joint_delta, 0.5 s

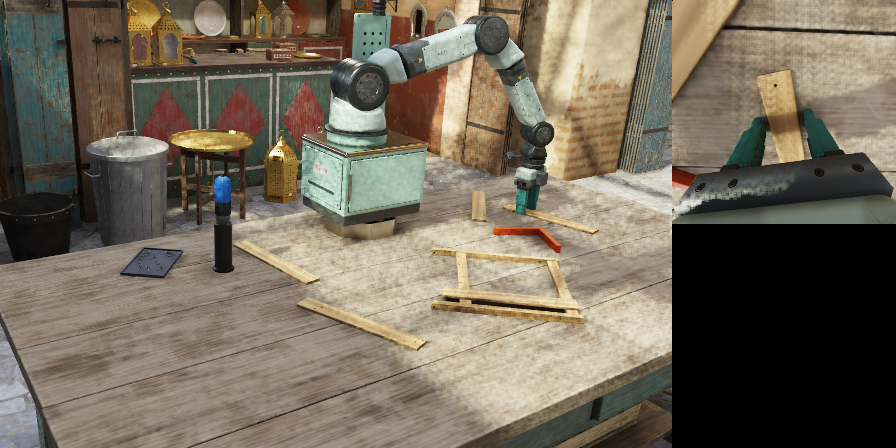R joints -80 65 -5 84 8 31 58, 127 501 17, 0 0 -100, -22 98 0, 52. Camera 1391 -1048 645, -77 54 -35, 56 83 4

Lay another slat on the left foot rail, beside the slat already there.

R501510501495500495500500
